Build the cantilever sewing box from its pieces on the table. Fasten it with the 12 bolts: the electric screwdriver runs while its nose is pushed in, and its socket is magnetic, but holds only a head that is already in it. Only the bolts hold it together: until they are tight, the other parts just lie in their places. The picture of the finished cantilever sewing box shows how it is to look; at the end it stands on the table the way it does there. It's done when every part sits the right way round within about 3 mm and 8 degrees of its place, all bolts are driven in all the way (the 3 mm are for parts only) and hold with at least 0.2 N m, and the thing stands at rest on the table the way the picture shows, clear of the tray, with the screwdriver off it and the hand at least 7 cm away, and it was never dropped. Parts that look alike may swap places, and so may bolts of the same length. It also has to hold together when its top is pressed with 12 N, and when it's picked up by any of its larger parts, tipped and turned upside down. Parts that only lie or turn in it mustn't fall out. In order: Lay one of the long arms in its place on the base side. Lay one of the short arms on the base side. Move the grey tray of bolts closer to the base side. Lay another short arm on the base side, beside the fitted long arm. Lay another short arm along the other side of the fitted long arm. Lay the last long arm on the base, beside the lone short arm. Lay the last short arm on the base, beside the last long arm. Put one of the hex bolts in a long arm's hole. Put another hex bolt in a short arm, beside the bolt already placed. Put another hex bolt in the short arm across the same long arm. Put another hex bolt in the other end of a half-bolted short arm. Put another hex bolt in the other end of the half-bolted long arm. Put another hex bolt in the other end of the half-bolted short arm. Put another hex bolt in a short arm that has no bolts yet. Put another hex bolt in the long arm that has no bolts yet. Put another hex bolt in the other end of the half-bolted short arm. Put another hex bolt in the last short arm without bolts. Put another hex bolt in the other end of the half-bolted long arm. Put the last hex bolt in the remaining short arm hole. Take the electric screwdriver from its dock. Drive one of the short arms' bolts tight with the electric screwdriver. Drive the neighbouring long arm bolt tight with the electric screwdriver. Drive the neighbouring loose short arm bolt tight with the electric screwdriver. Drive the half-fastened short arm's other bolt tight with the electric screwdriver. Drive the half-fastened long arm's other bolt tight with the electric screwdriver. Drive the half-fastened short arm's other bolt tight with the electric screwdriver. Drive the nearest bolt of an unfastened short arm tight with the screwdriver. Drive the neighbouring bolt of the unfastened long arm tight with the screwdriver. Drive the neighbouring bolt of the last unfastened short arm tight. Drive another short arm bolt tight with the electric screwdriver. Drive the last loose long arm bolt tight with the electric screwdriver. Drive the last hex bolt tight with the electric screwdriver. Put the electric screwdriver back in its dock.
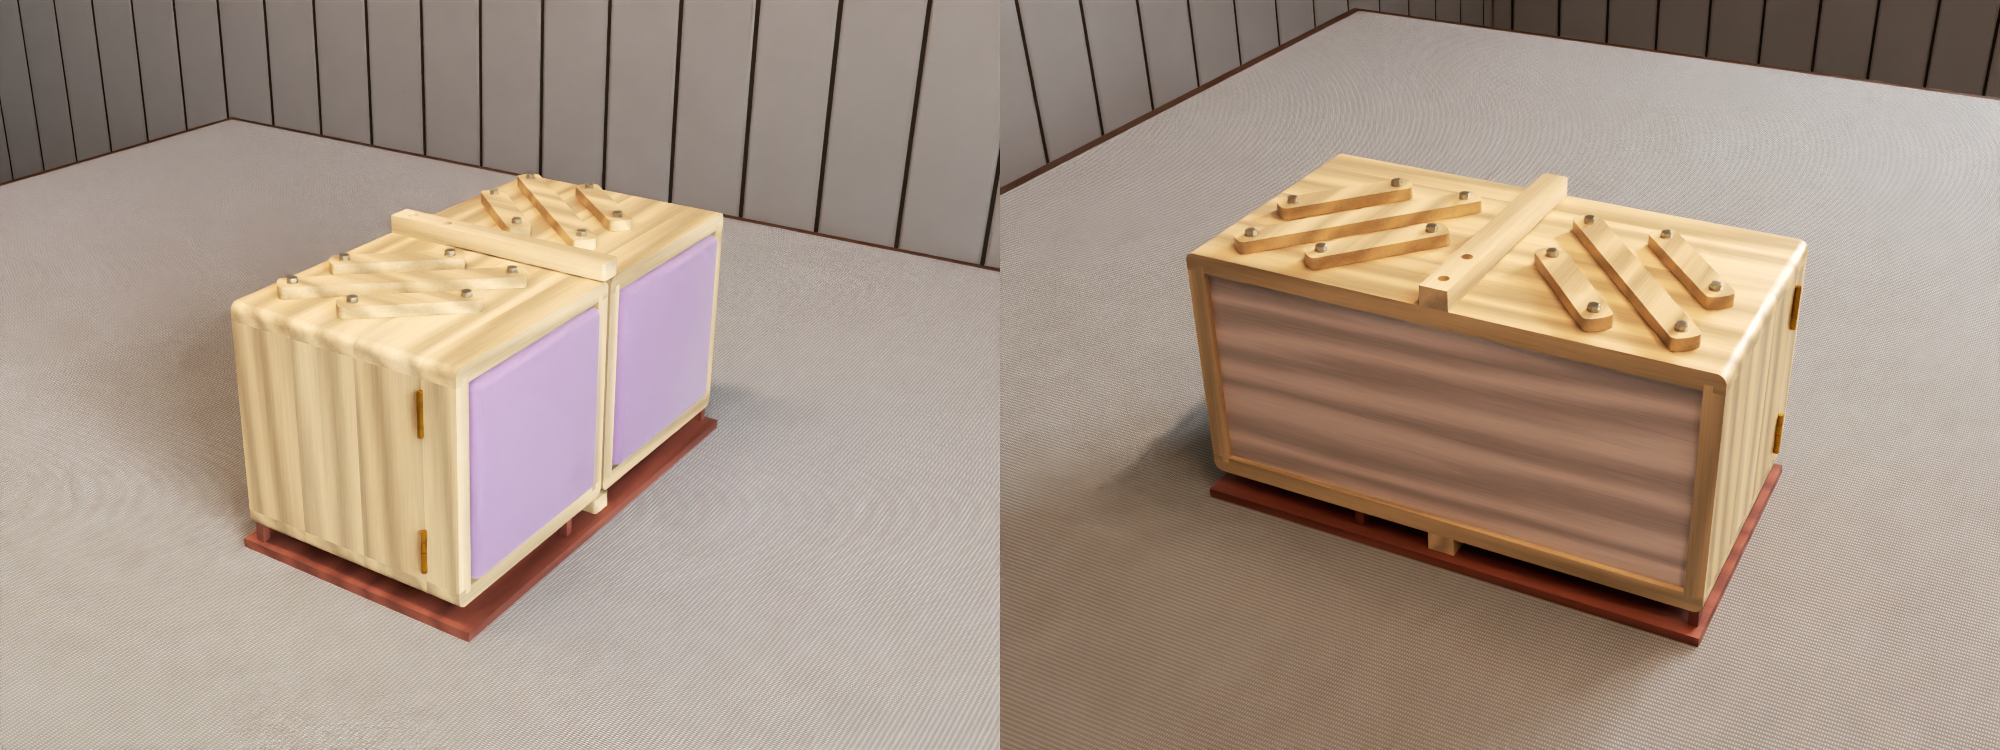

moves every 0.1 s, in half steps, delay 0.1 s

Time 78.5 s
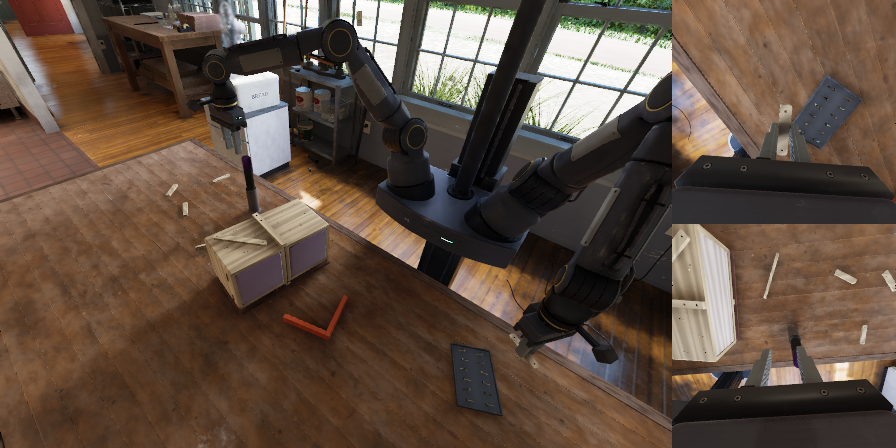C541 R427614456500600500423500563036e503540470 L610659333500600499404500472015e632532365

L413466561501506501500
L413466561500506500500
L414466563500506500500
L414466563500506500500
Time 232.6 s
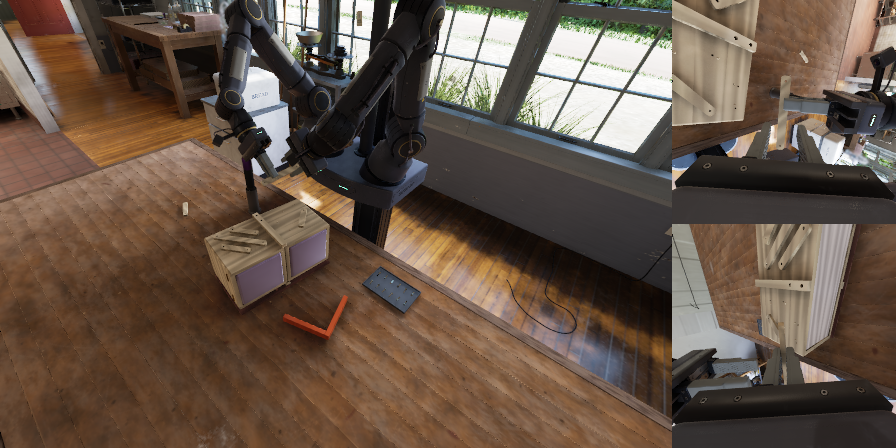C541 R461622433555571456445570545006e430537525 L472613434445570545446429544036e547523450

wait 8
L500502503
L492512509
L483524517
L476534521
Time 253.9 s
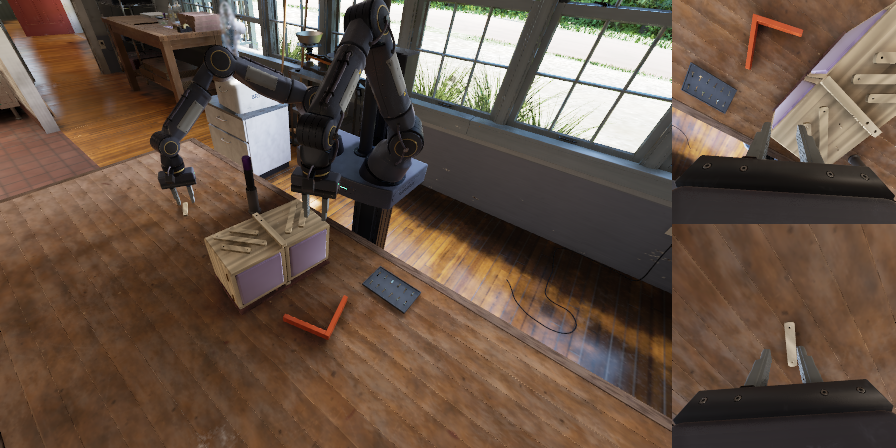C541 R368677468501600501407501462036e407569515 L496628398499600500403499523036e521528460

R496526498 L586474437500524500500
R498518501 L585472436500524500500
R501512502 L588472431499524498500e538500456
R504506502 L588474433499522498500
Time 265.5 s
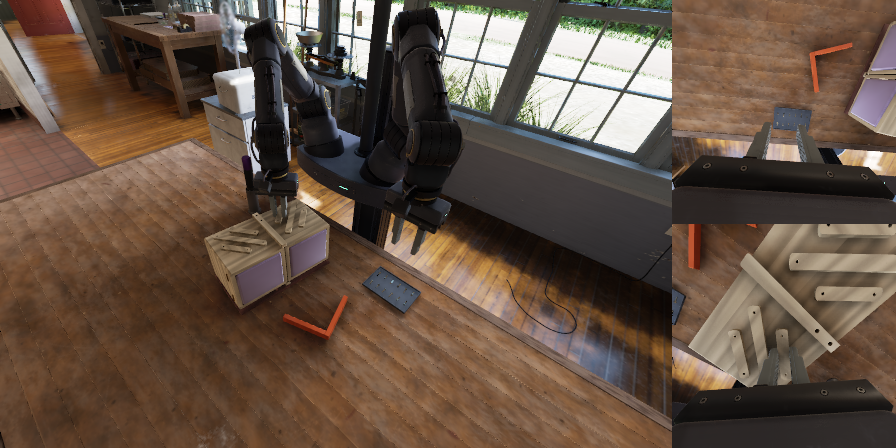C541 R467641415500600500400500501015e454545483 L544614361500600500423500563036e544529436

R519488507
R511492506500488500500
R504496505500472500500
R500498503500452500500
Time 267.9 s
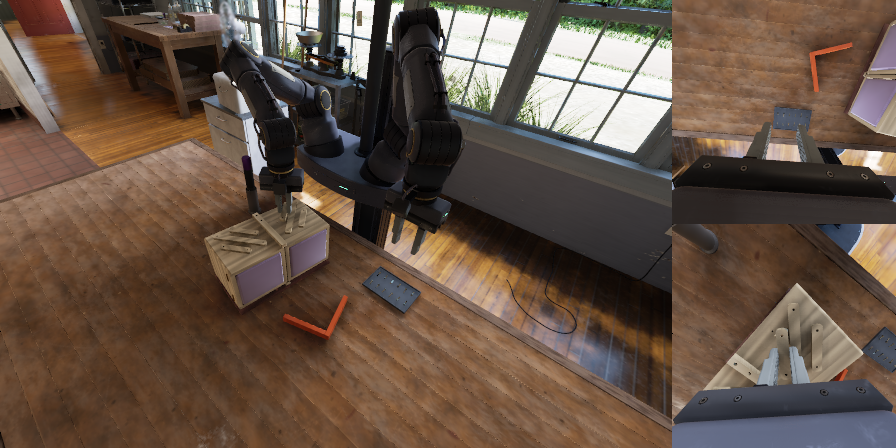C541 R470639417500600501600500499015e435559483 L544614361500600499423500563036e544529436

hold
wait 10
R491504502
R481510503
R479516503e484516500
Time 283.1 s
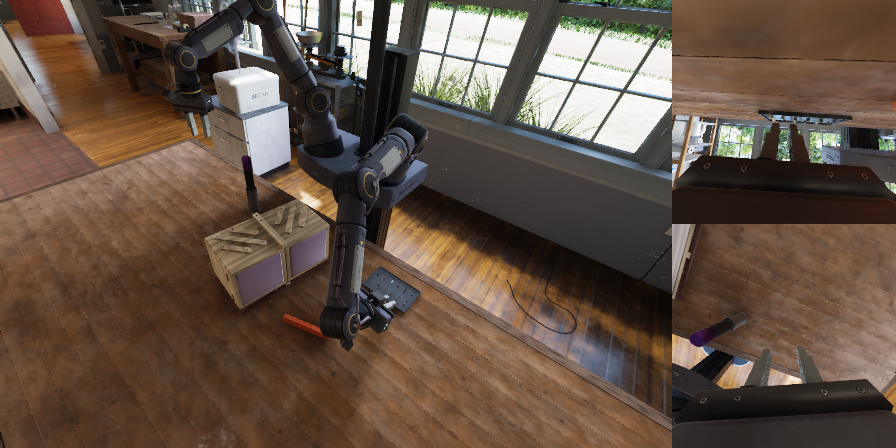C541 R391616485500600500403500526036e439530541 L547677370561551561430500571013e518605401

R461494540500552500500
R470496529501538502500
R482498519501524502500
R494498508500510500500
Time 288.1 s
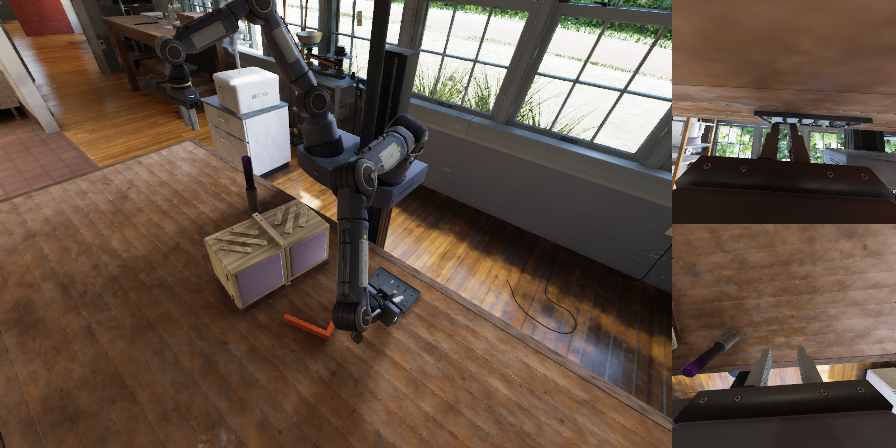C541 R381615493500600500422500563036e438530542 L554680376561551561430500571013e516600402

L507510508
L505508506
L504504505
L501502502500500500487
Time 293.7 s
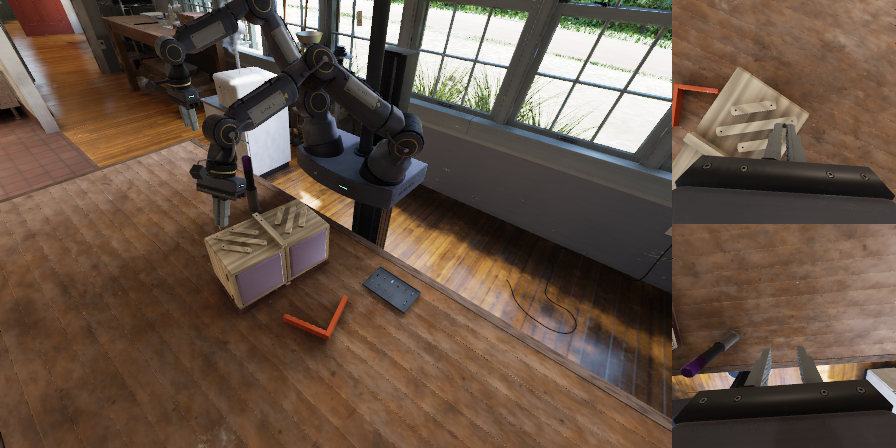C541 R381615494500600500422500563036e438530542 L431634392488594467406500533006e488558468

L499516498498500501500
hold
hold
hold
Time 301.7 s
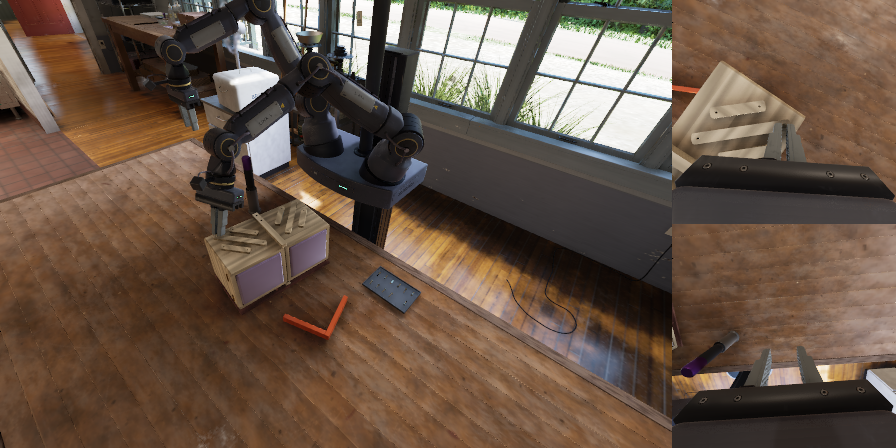C541 R381615494500600500422500563036e438530542 L430641392487593466406499533006e487560467

hold
hold
L503490500
L506474500
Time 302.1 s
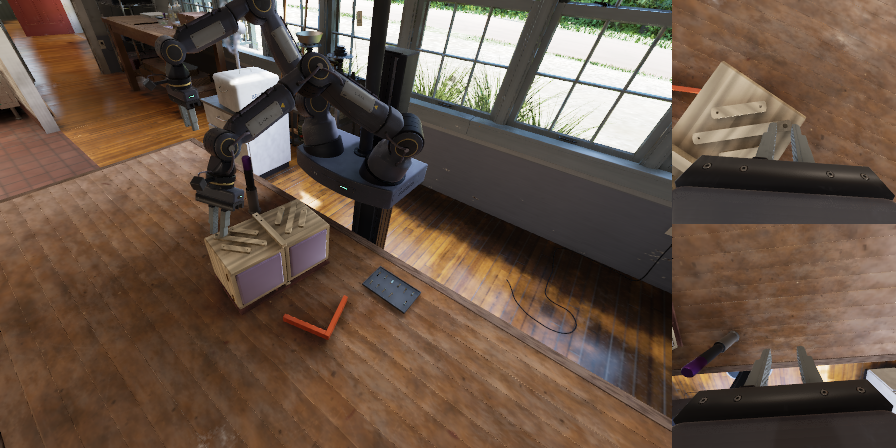C541 R381615494500600500422500563036e438530542 L430641392488593466406500533020e487560467

L518458500505500496493
L543450500512502492500
L572452498519504488500e530462479
L595462499524504485500
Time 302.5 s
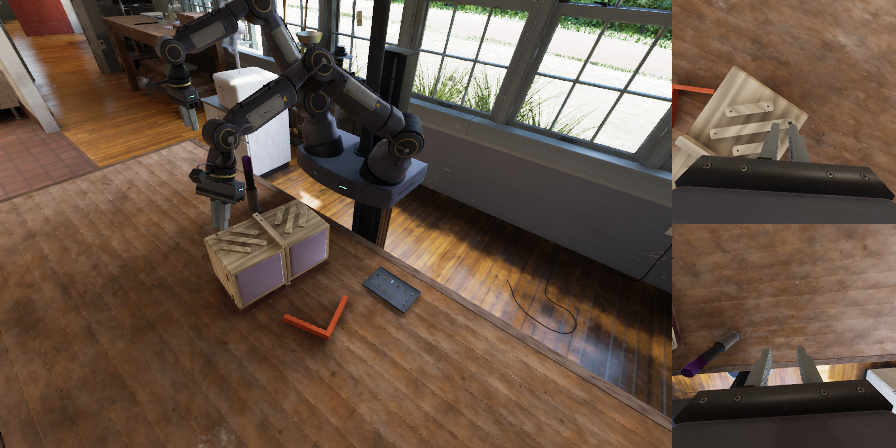C541 R381615494500600500422500563036e438530542 L436633392491595471406501534013e491553465

L608470498527504482500
L611474499528506481500
L613480499529506482500
L616486499531506481500
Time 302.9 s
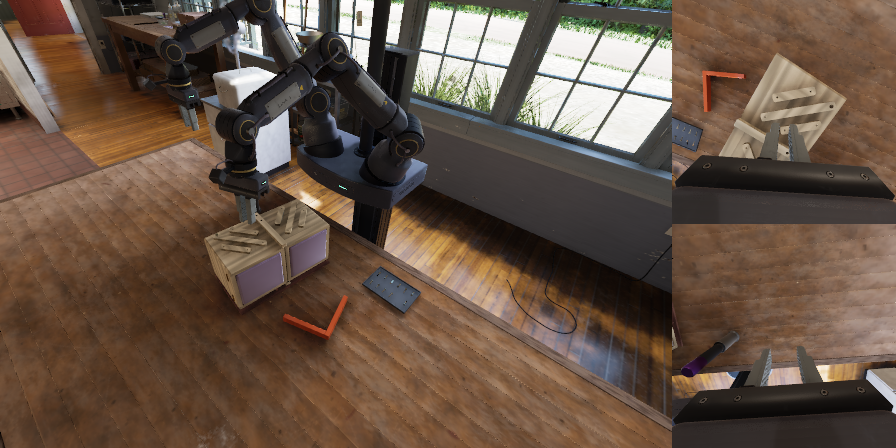C541 R381615494500600500422500563036e438530542 L454628391501599487408506538013e498547460

L618496498531504481500
L615508497531506481500e518498454
L615518500534506481500
L612528500534506481500
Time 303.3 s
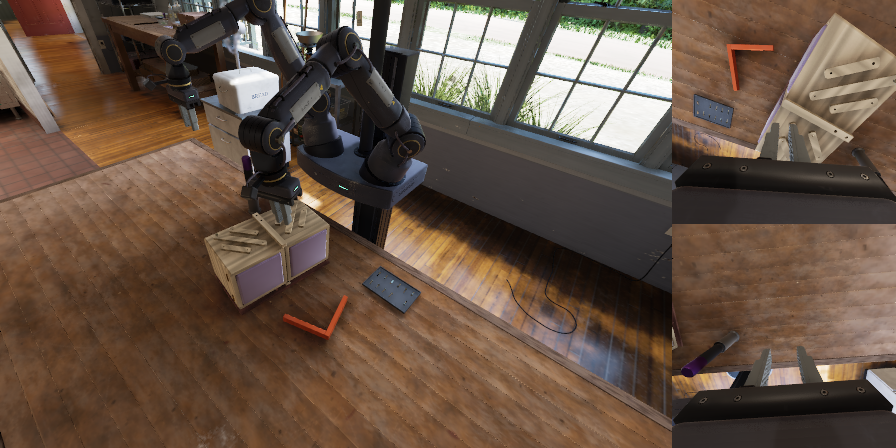C541 R381615494500600500422500563036e438530542 L481627391515598511411509544013e505543449

L608540498534506481500
L598550496532506482500
L591558497532504482500
L587564498531504484500
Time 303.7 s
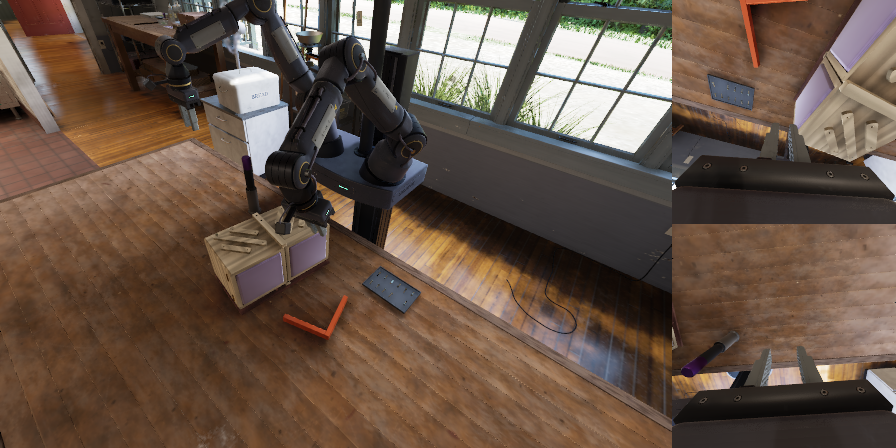C541 R381615493500600500422500563036e438530542 L501636390528590533414509550013e507549436

L585570500531504484500e491564436
L582570500529504485500
L581572501531504486500
L577572499529504488500
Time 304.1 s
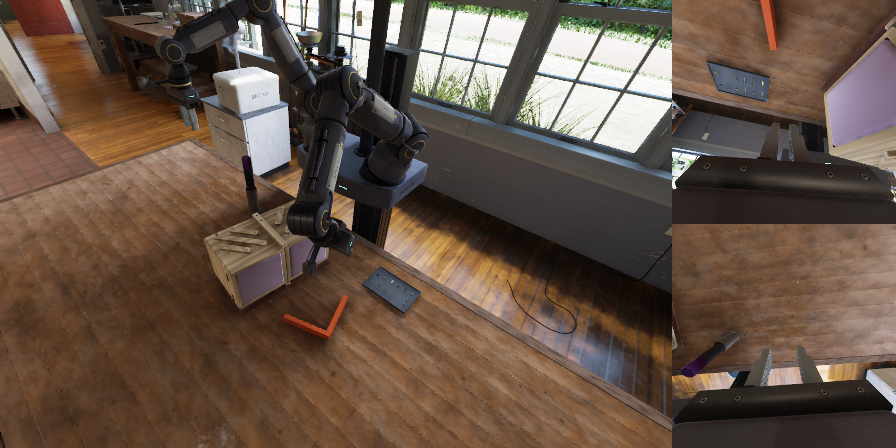C541 R381615493500600500422500563036e438530542 L517649390538579549416508554013e506559425

L577570499529504488500e505590442
L579572499529504488500
L575568498528504489500
L568562499525502489500
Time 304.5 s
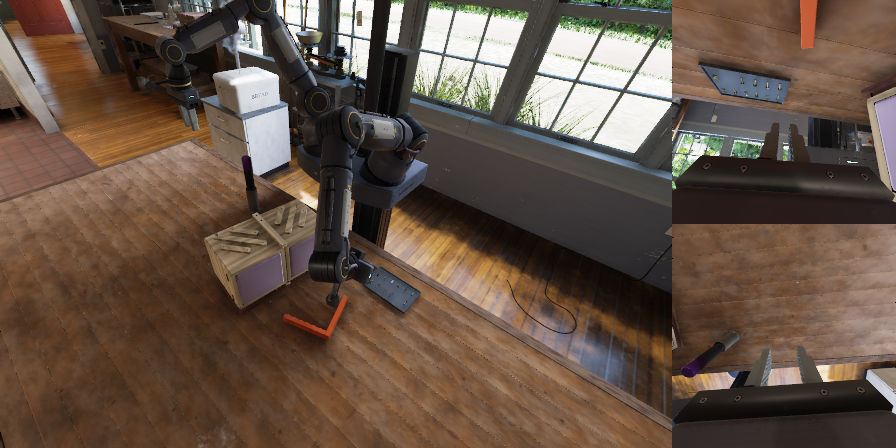C541 R381615493500600500422500563036e438530542 L532664389546563563418503557013e507577413

L548552500517502493500
L525540502509502495500
L510526502
L501510502500500500500
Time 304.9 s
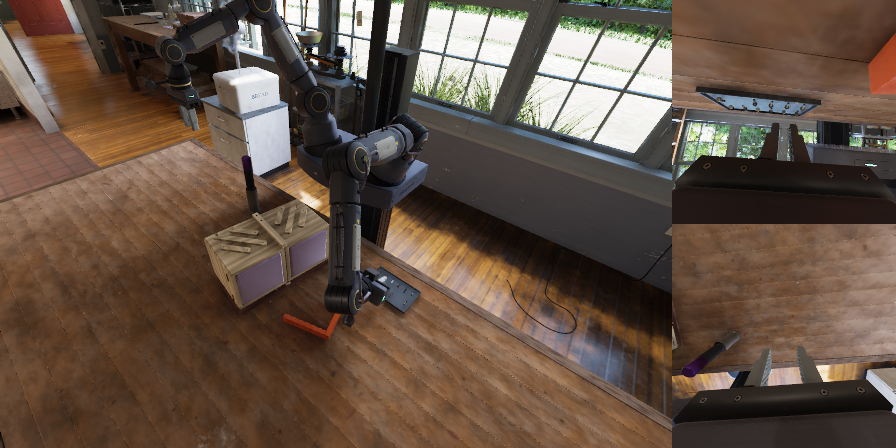C541 R381615493500600500422500563036e438530542 L542675389550551570419500559013e511592406

hold
hold
hold
hold
hold
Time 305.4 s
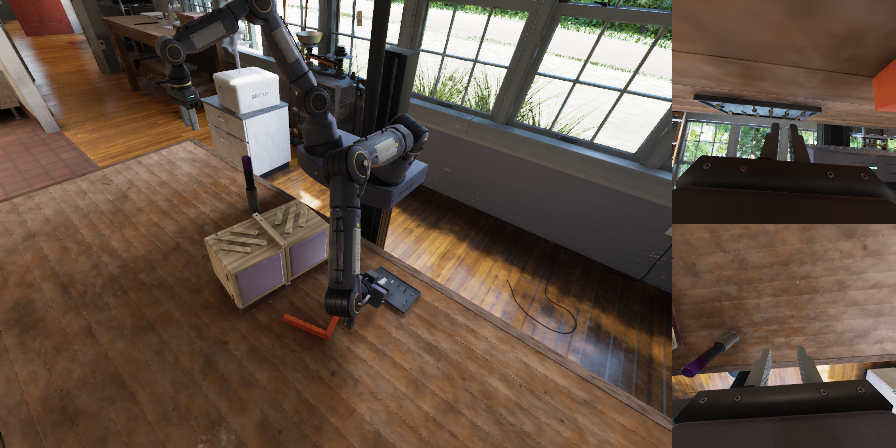C541 R381615493500600500422500563036e438530542 L542677389550551570419500559013e512593405

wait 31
L503500503
L509502513500498500500
L515506524
L519508528500498500500
L519510528
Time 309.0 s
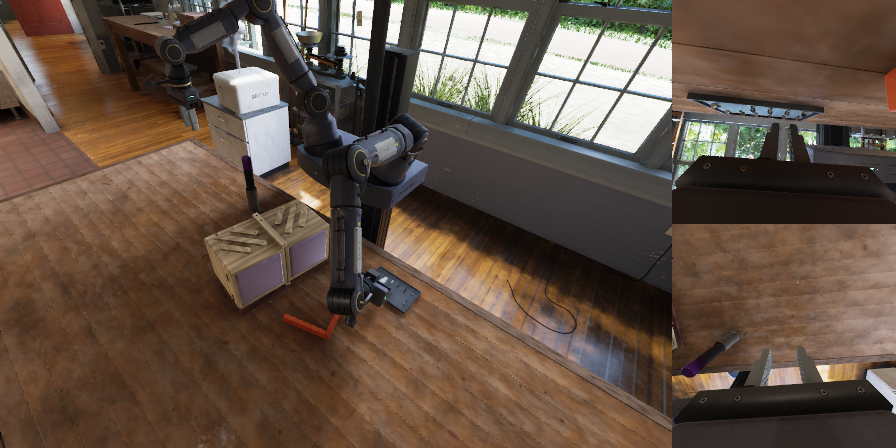C541 R381615493500600500422500563036e438530542 L544678392550550571418500558013e511592406

L516510521
L512510514
L509512511
L507512508
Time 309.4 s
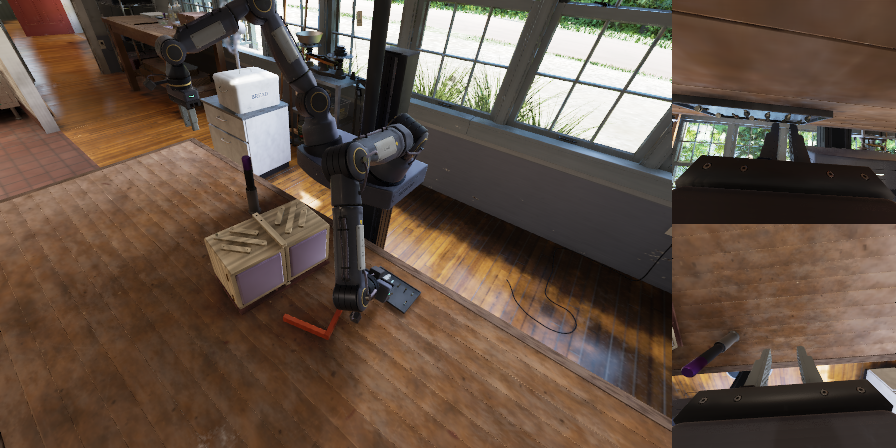C541 R381615493500600500422500563036e438530542 L547680396550550571418500557013e511592406

L505508506
Le496508501
hold
L500502500498500501487
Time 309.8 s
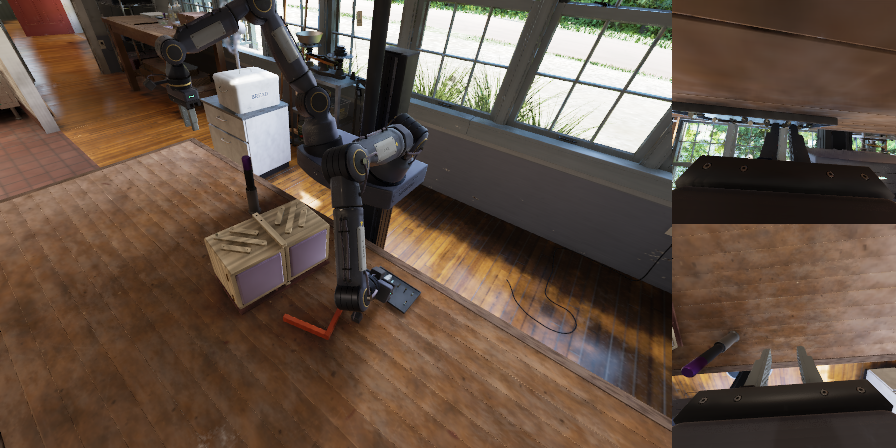C541 R381615493500600500422500563036e438530542 L548681397550550571418500557013e510593406

hold
hold
L501502502500500500500
hold
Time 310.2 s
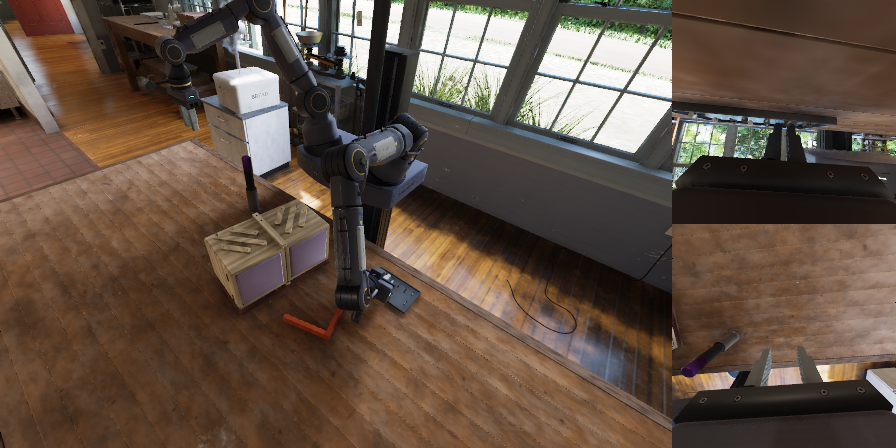C541 R381615493500600500422500563036e438530542 L548681397549551571418500557006e511593406

hold
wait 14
L501496502
L498482501496498501500
L486462499490498504500
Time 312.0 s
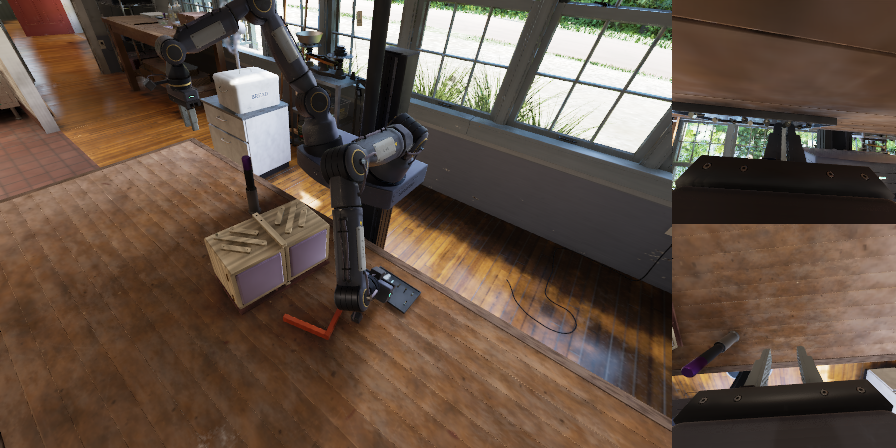C541 R381615493500600500422500563036e438530542 L548681397549551571418500557006e510591406

L466444495483498507500
L447432494475498508500
L435426493471498509500e478410554
L431426494471496509500
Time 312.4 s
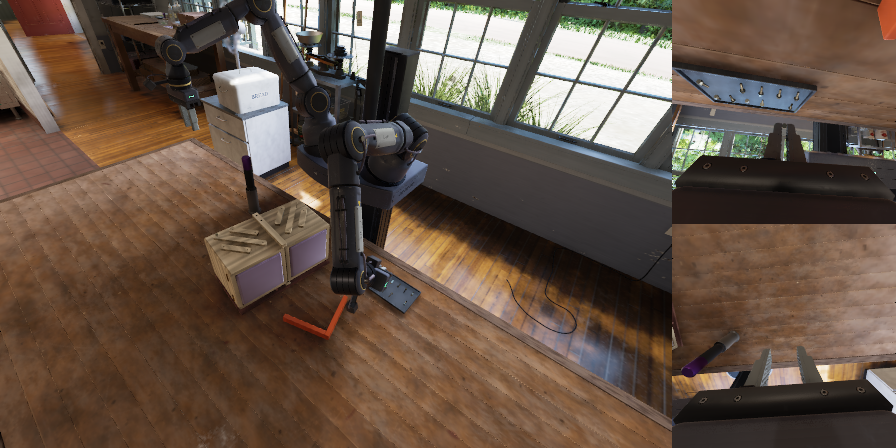C541 R381615493500600500422500563036e438530542 L541671396546561565417503556006e508579411

L427422492471496512500
L428422491471496512500
L428420491471496512500
L430424493471494512500e500436564
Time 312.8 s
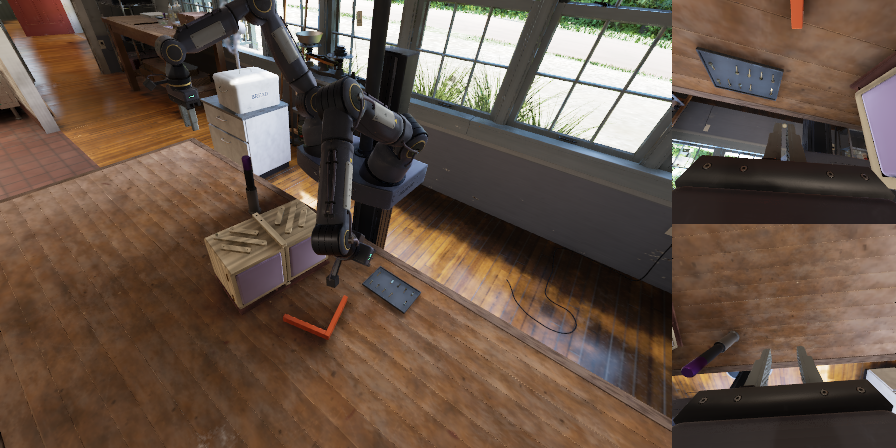C541 R381615493500600500422500563036e438531542 L526655394539577551415508552006e506560424

L427428492471494512500
L424432492469494514500
L418436492469494514500
L411438490468494515500
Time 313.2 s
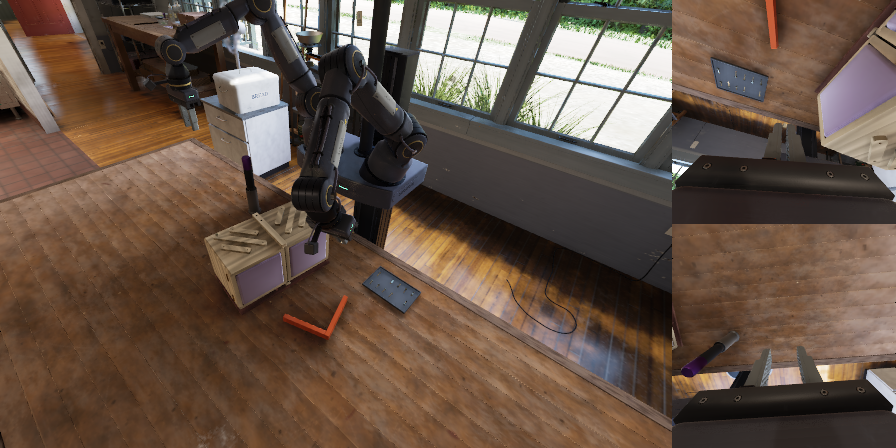C541 R381615493500600500422500563036e438530542 L511640392530589535412511547006e507547438

L404446488466494516500
L402456488466494516500
L396468488466492519500
L396482488468492518500e473506542
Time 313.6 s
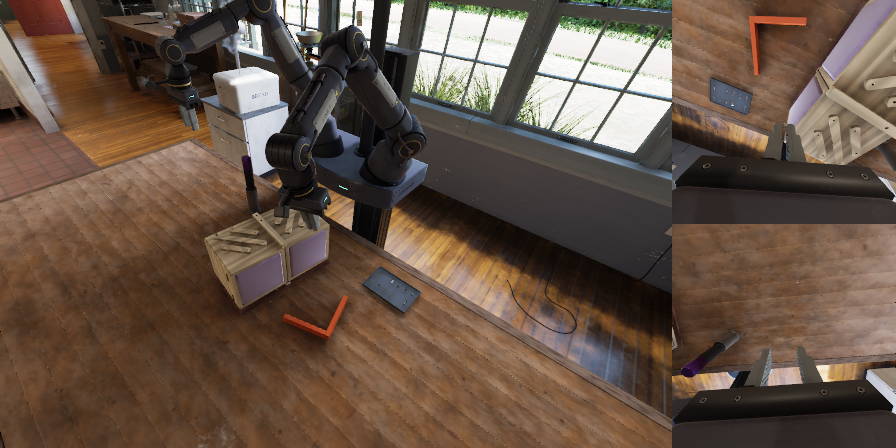C541 R381615494500600500422500563036e438530542 L490629390518597513409512540006e507541449

L395494486468492518500
L390506487468494518500
L393514488471494518500
L393520488473494518500
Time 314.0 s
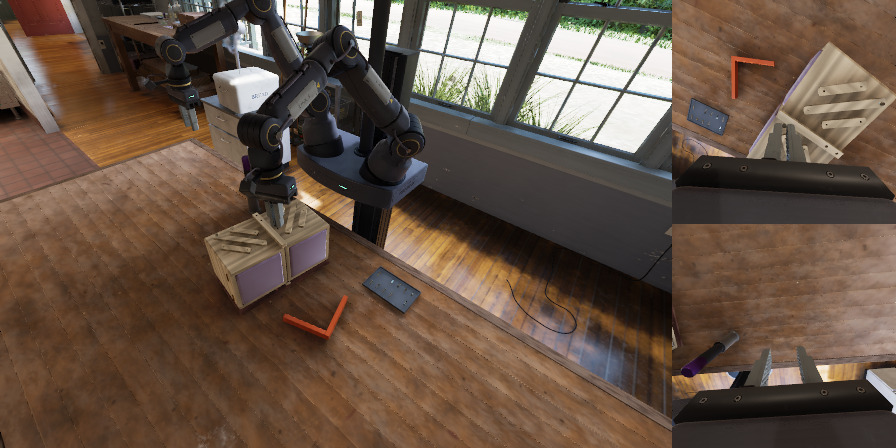C541 R381615494500600500422500563036e438530542 L468627387506599491406509532006e501544457

L395522486473494518500e455548524
L399524488473496518500
L416524489476496515500
L440524489484496512500
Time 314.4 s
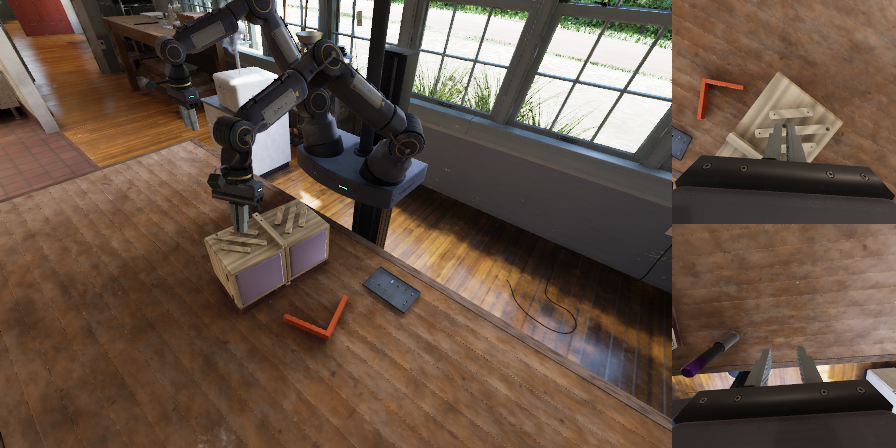C541 R381615494500600500422500563036e438530542 L445631385495596473404503527006e492553462

L471526491491498508500
L492522494495500504500
L502512499
hold
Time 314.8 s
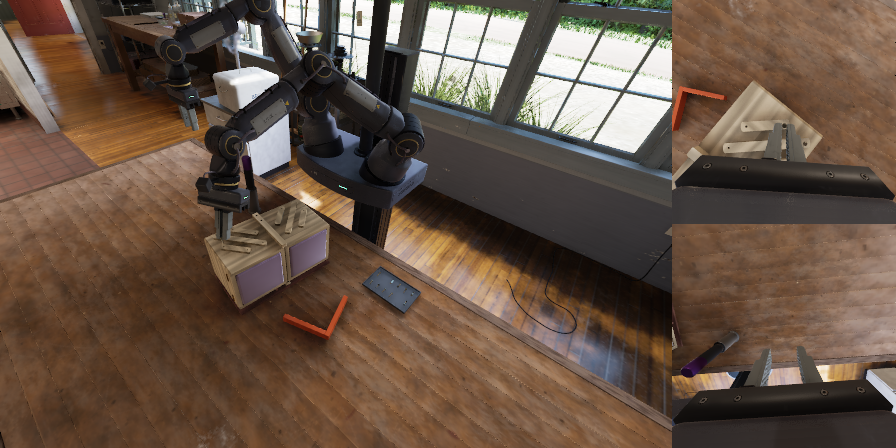C541 R381615493500600500422500563036e438530542 L437636383490593465403499525006e488558463

hold
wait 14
L503502500
L503508500
L503510500
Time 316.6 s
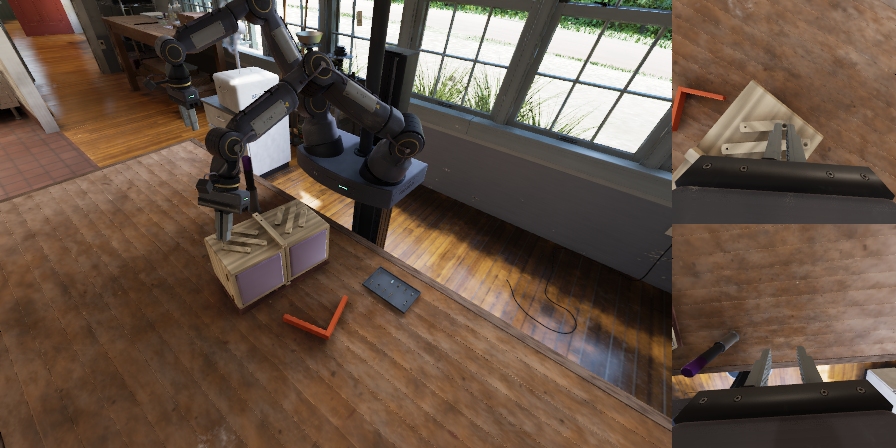C541 R381615494500600500422500563036e438530542 L437637383490593465403499525006e488559463

L503510500
L503508500
L503506500
L503504500
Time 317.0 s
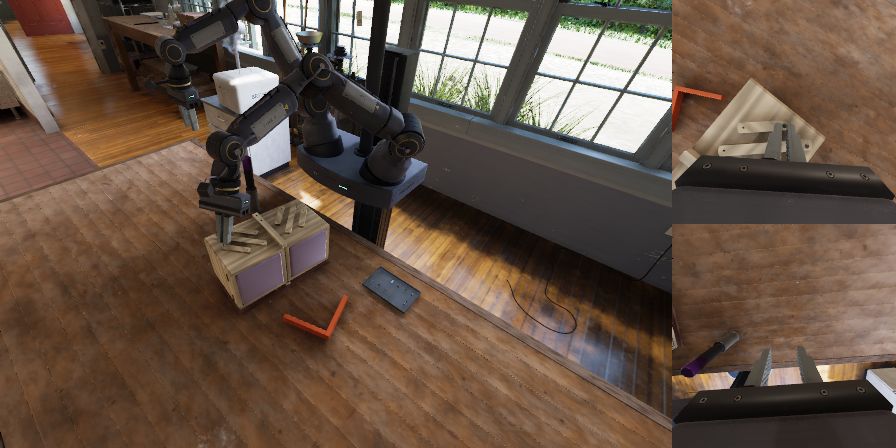C541 R381615494500600500422500563036e438530542 L437640383490593465403499525006e487560463

hold
hold
hold
hold
hold
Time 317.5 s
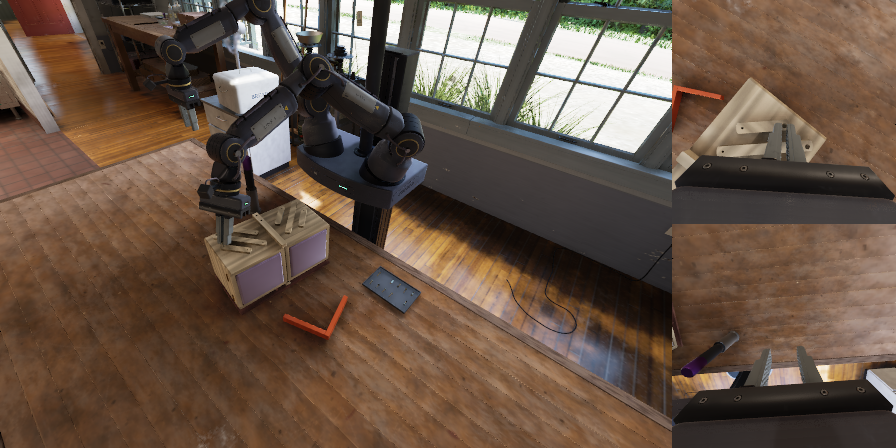C541 R381615494500600500422500563036e438530542 L437640383490593465403499525006e487560463

L503500500
L503502500
L506506500
L506506500
hold
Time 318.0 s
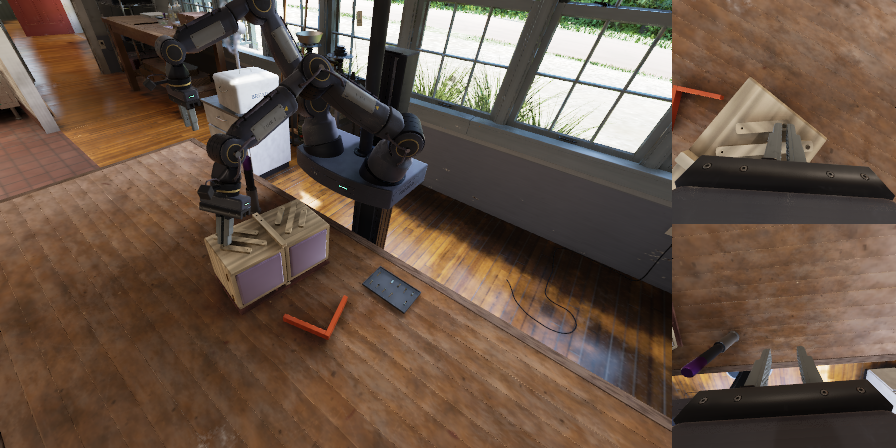C541 R381615494500600500422500563036e438530542 L437641383490593465403499525006e487560463

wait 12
L504500499
hold
hold
hold
hold
hold
hold
hold
L504500499500500500514
hold
hold
hold
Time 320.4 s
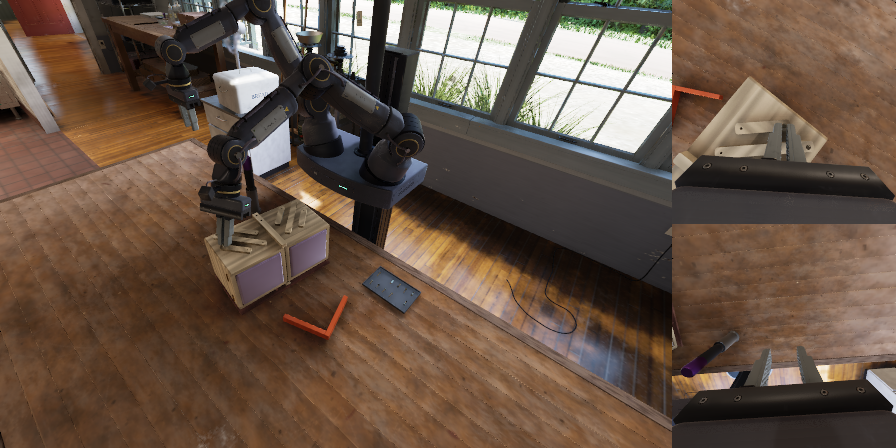C541 R381615494500600500422500563036e438530542 L437641383490593465403499526006e487560462

hold
hold
L504496502
L506480500498498501500
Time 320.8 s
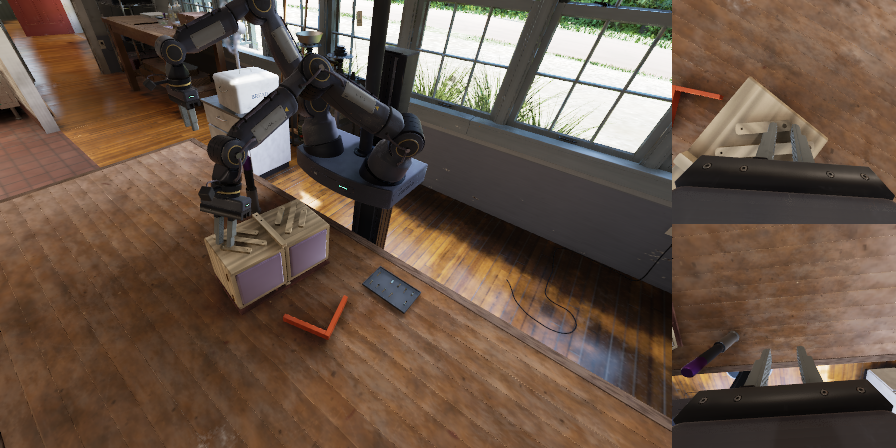C541 R381615494500600500422500563036e438530542 L437641383490593465403499526020e487560462

L510464502500492506493
L531456505499482511500
L555458508497470518500
L582470508497458527500e532450546
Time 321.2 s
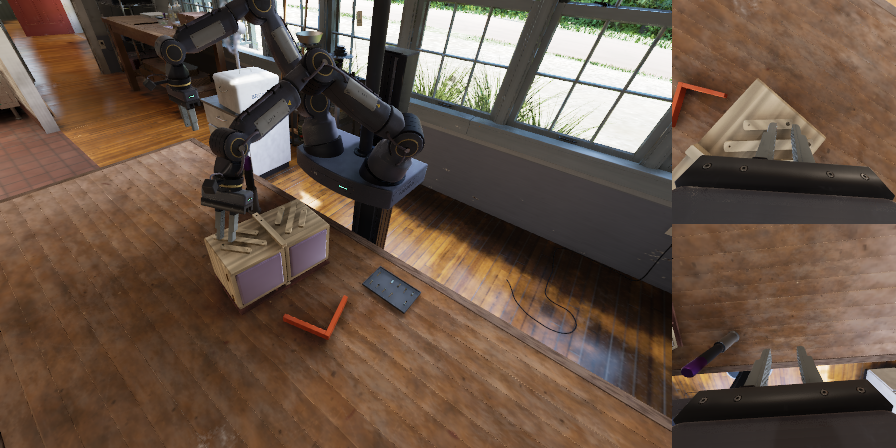C541 R381615493500600500422500563036e438530542 L441635383488592463402494517015e491553467

L600482511497450532500
L610488510499446535500
L608488511500448537500
L607490512500448537500
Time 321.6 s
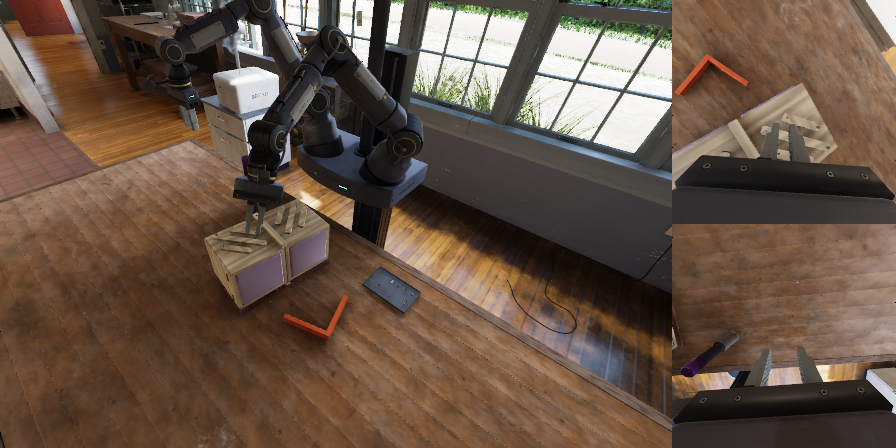C541 R381615494500600500422500563036e438530542 L458631385482589457404474487013e498544474

L608490514502448538500
L607488515505450539500
L603490514505452539500
L596496512505454539500
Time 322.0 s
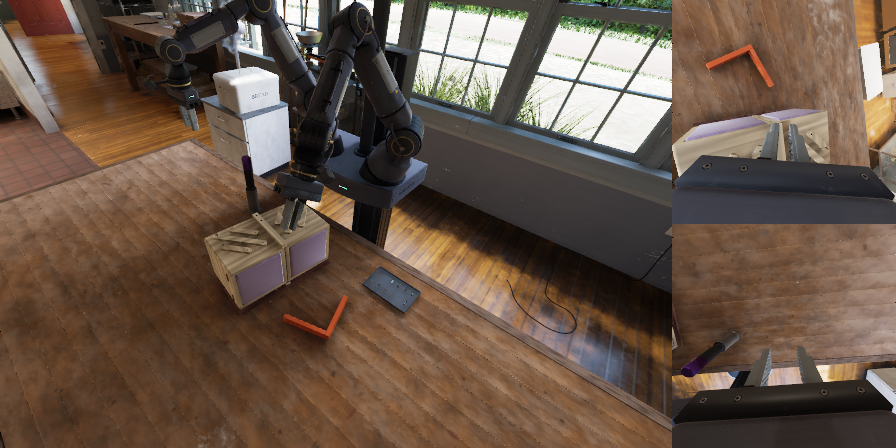C541 R381615494500600500422500563036e438530542 L480629388475583451426451454013e514531475

L591502510506458537500
L587508508508460536500
L581512511508462536500
L575512509506462534500
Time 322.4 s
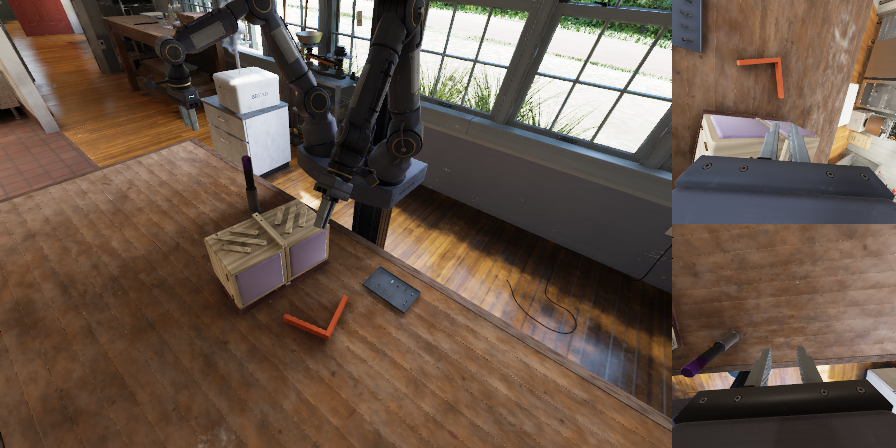C541 R381615493500600500422500563036e438530542 L501630390468577445464437431013e552521455

L570512507505464536500
L565516507508466536500
L566524506509466537500
L566536506510466539500
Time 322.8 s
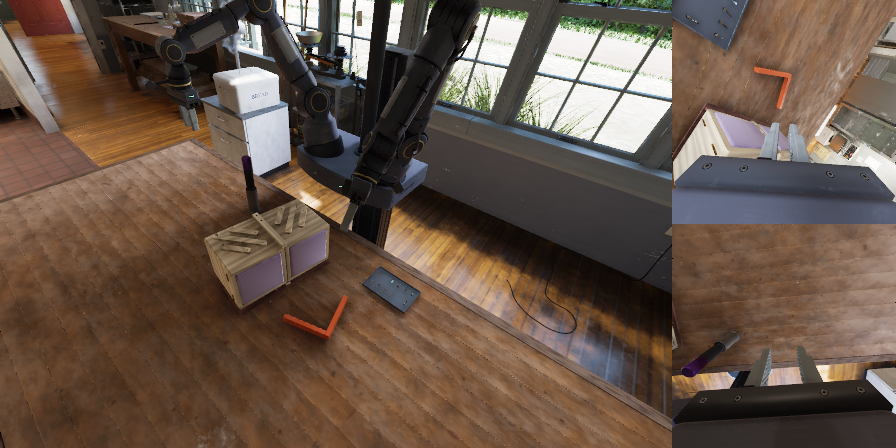C541 R381615493500600500422500563036e438530542 L515633392464571440499435424013e569523447

L568548507510464542500
L566560508511462546500
L567572510515462551500e481566376
L562580510517464552500
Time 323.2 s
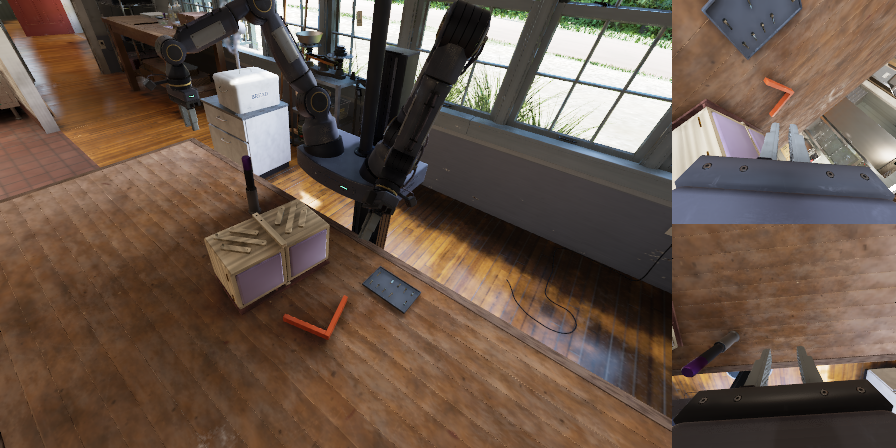C541 R381615494500600500422500563036e438530542 L529644393460564435538447424013e568532429

L558584508517464552500
L553588506517464552500
L553590506517468552500
L549582507514472546500
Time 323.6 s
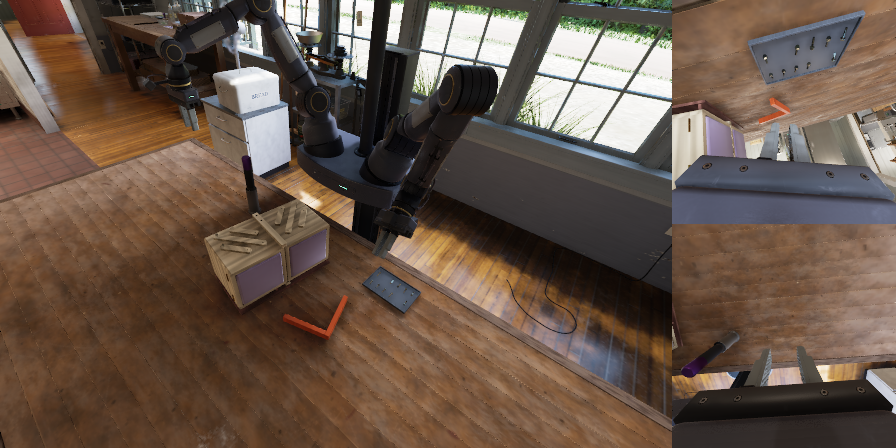C541 R381615493500600500422500563036e438530542 L540662394454556431571477433013e576561403

L541572507512478538500
L524554506507486523500e535588477
L508534503504494510500
L501516502
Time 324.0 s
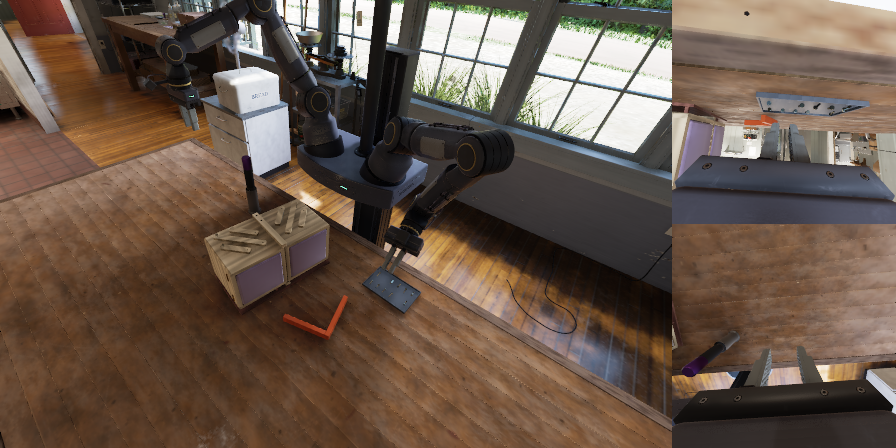C541 R381614493500600500422500563036e438530542 L547676395451550429582499443013e585580397

L501504502
hold
hold
hold
hold
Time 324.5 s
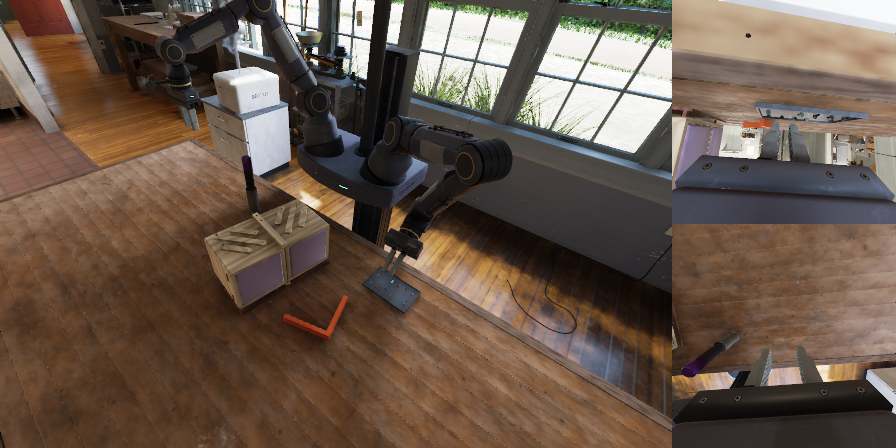C541 R381615493500600500422500563036e438530542 L547677395451550429582499443013e585581397

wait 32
L499500498
L491502489498504501500
L483504480498506501500
L479506476500508500500
L479508476500508500500
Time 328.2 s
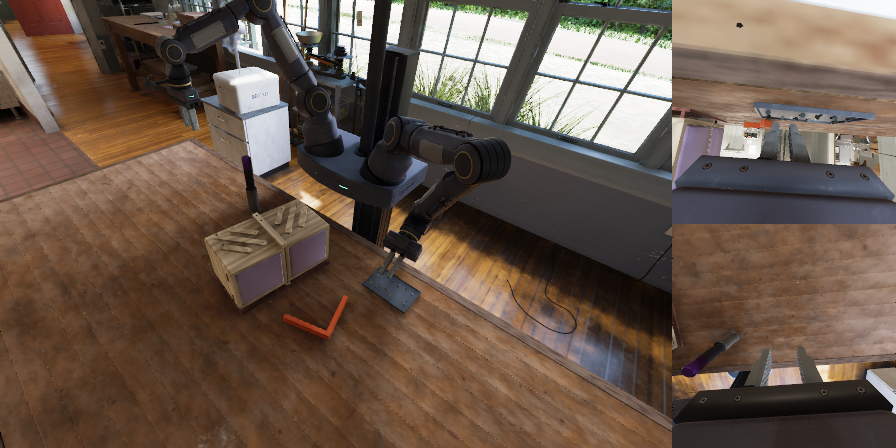C541 R381615493500600500422500563036e438530542 L545678392449550430580499441013e583580397

L484508482500506500500
L489508488500504500500
L495508494
L496508495
